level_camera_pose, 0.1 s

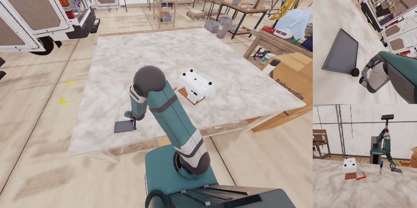R -196 750 416, 11 95 28, -92 -1 39, 0, tips 18 40 106, 19 53 107, 7 45 63. Base. Camera 788, 0 80 59, 100 0 0
R451688354511595528408499539000t500500500i500500500m500500500 B500500500

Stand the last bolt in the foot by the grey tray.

R451688354509592538404498529000t500503498i501497499m500499501
